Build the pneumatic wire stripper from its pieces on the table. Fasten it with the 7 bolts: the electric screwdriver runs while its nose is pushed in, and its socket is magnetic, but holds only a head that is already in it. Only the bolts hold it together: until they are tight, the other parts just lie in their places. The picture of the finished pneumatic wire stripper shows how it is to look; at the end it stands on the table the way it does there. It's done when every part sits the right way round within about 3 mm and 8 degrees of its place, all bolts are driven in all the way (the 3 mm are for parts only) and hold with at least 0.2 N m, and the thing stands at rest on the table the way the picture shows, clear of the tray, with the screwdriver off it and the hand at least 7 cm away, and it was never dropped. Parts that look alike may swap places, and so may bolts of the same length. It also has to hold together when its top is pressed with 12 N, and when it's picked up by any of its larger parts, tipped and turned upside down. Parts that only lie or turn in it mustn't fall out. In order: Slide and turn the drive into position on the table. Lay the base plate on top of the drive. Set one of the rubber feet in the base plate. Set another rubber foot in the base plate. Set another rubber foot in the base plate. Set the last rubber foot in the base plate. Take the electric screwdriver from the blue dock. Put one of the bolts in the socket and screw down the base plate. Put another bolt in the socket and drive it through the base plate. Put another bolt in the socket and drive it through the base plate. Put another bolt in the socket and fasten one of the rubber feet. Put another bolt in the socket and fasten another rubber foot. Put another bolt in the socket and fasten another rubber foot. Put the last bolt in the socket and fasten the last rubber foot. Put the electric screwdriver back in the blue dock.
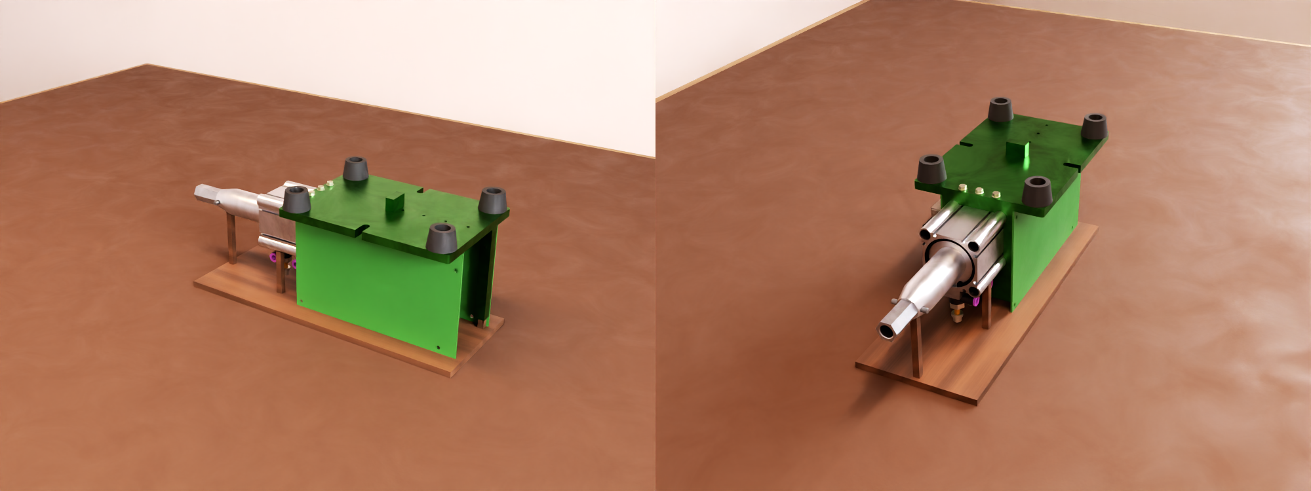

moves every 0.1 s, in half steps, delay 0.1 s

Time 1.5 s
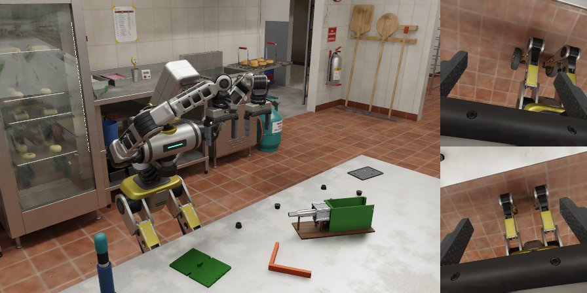C522 R495628577500600500424500435110e433606562 L534641640500600500424500435110e524602710

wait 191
R500496500 L500496500
R500486500e500486500 L500486500e500486500
R500472500e499472499 L500472500e500472500
R500460500e499458499 L500460500e501458501
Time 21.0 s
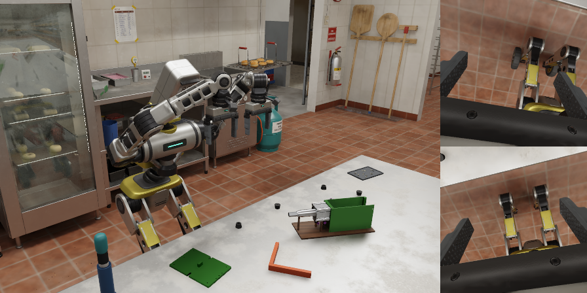C522 R495626577500600500424500435110e433605563 L534639640500600501424500435110e524601709

R500452500e499450499 L500452500e501450501
R500442500e500440497 L500442500e501440501
R500436500e500434497 L500436500e501432501
R501432501e502428493 L500432500e504426502
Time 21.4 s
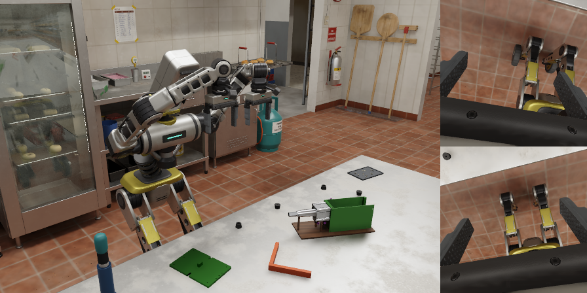C522 R495615577500600500424500435110e432595563 L534628640500600500424500435110e523591709

R501434501e502426487 L500434500e510424505
R500438500e501426480 L500440500e514424506
R501446499e501432475 L500448500e517426509
R503456500e504440472 L500458500e518434510
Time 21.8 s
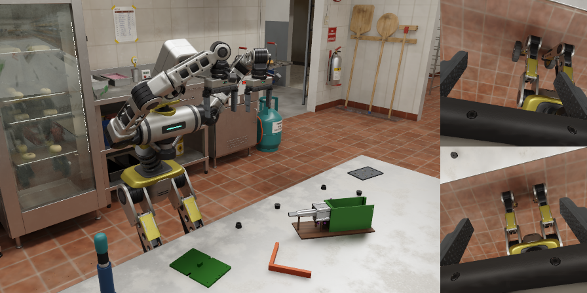C522 R495601577501600500424501435110e432583566 L534614640500600501424500435110e522579708

R503470500e504452469 L500470500e520446509
R503484500e502466470 L500486500e520462509
Re501482477 L500496500e515478508
hold
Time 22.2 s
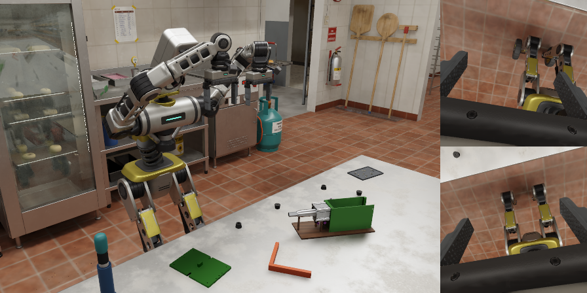C522 R495596577500600500424500435110e432574564 L533608640500600501424500435110e523571709

hold
hold
hold
hold
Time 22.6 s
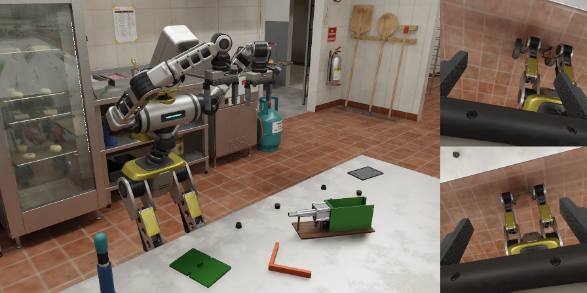C522 R495596577500600500424500435110e433574562 L534609640500600501424500435110e524570710

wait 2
R501500501 L500500503 B500500505
R505500506500498500500 L501500510500498500500 B500500513
R514500515500494500500 L502500520500494500500 B500500523
R519498521500492500500 L503500527500492500500 B500500533
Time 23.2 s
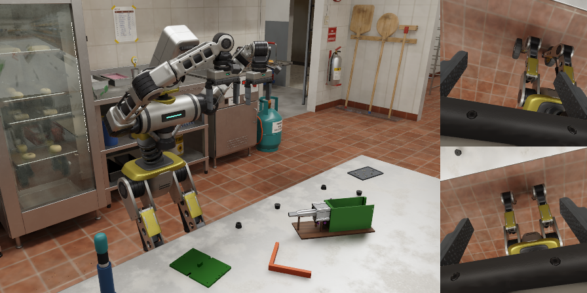C522 R498596579500600500426500433110e435574563 L534608644500600501426500432110e523570712

R520500523500492500500 L501500531500492500500 B500500542
R519500523500492500500 L500500531500492500500 B500500550
R517500522500492500500 L498498530500492500500 B500500557
R515500521500492500500 L498500528500492500500 B500500563
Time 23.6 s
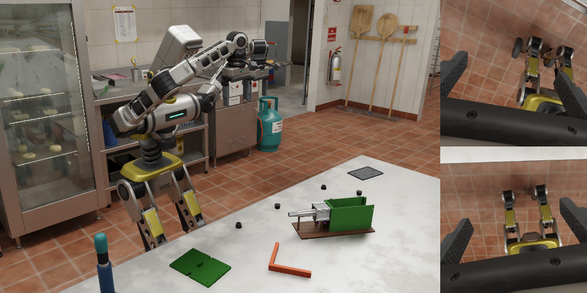C522 R510596594500600500441500420110e449574569 L533608664500600500441500419110e514574728

R512500518500494500500 L496500524500494500500 B500500569
R510498517499494498500 L494500522500494500500 B500500574
R506498517499494498500 L494498519 B500500578
R505500515 L494498516500496500500 B500500580
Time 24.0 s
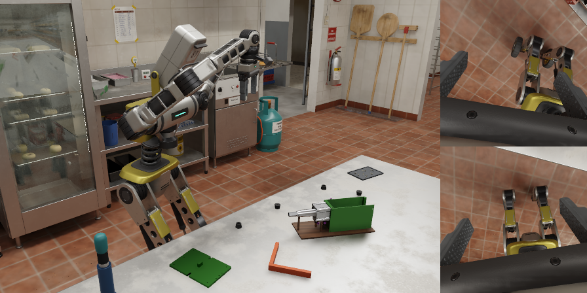C522 R522596618500600500463500407110e467574580 L527608691500600500464500407110e496578748

R504500511500498500500 L495500510 B500500582
R502500506500498500500 L495500506502498501500 B500500582
R500500502 L499500502 B500500581
B500500578
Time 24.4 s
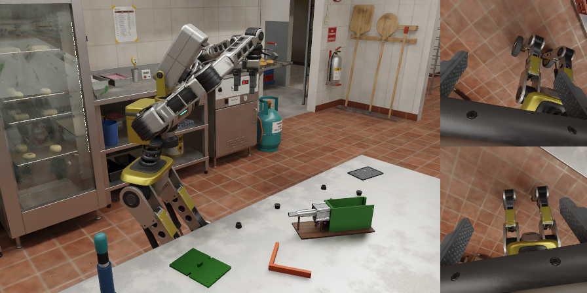C522 R528596644500600500489500401110e483574595 L513608716499600500489500401110e469579763

R500500496 L504500496 B500500575
R500500492500502500500 L506500492500502500500 B500500571
R500500486500504500500 L508500490500504500500 B500500565
R503500484500506500500 L513498489500506500500 B500500558
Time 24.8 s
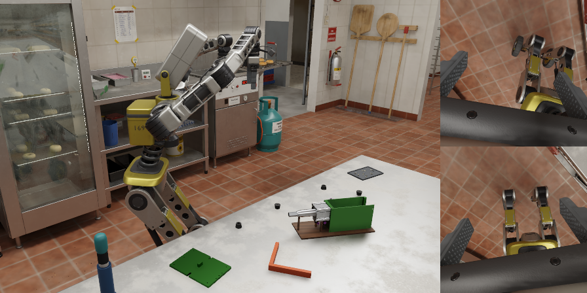C522 R527596665500600499510499401110e495574608 L497609733499600500510500401110e443578769

R504500480500506500500 L515498488500506500500 B500500551
R503500478500506500500 L519500485500506500500 B500500543
R504500476502506500500 L519500483500506500500 B500500535
R506500475502508500500 L522500482500506500500 B500500526
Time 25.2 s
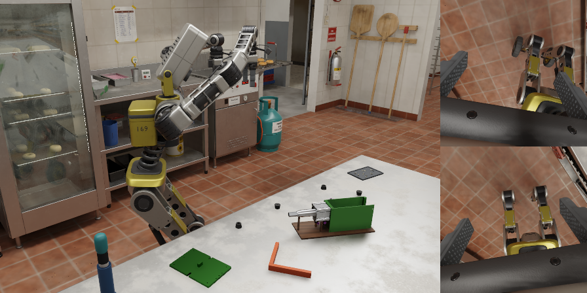C522 R525596675500600499520499402110e502574615 L488608739499600500520500402110e427576768

R507500471500508500500 L525500483500508498500 B500500516
R508500469500508500500 L525500482500510500500
R506500471500508500500 L526500482500508500500
R505500476500506500500 L521500485500506500500
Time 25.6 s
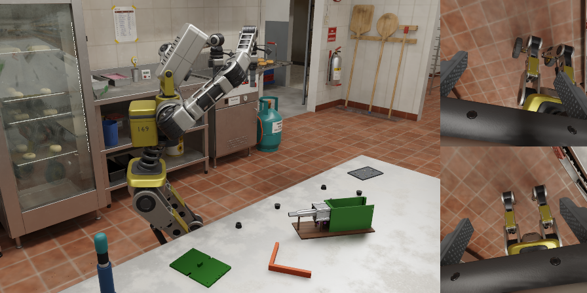C522 R526596673500600500518500402110e506574613 L490608738499600500518500402110e425572766

R502500486499504502500 L511500491
hold
hold
L500500500
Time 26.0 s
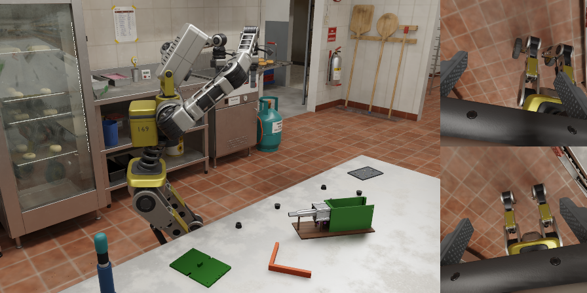C522 R526596671499600500516500401110e507574610 L492608736499600500516500401110e428570764

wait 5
B503500500
B512500499
R502500499 L502500499 B525500498
R507502498 L509502498 B537500497
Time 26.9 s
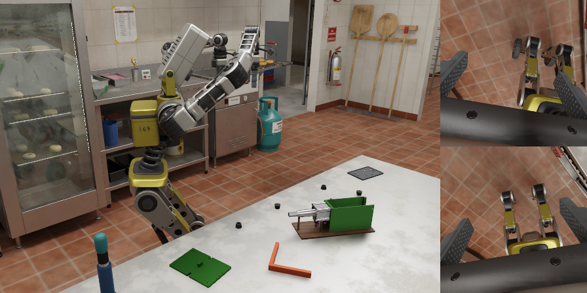C522 R529595671500600500516500401110e508574610 L495608737500600500516500401110e430570764

B548500496
R503502497500502500500 L504500499500502500500 B556500495
L504500499 B562500495
B564499495
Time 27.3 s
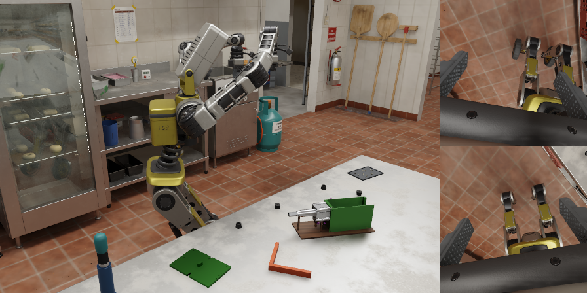C522 R551596672500600500514500401110e527574612 L518608739500600500514500401110e451569767

R501500498 L502500499 B564499494
B561500494
B555500495
R499500504 L498500501 B546500497
